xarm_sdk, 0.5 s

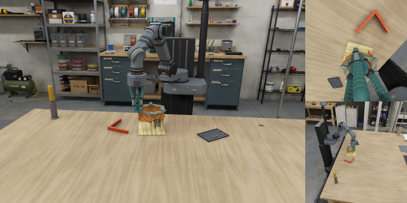R 532 -222 142, 0 0 -100, -37 -93 0, 19. Base. Camera 1678 -31 595, -94 -9 -33, -10 100 0
arm.set_servo_cartesian([532.5, -221.7, 141.8, 179.8, -0.1, -21.5])
arm.set_gripper_position(128)
base.move(0.0, 0.0, 0.0)

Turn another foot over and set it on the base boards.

arm.set_servo_cartesian([532.5, -221.7, 141.8, 179.8, -0.2, -21.5])
arm.set_gripper_position(195)
base.move(0.0, 0.2, 0.0)
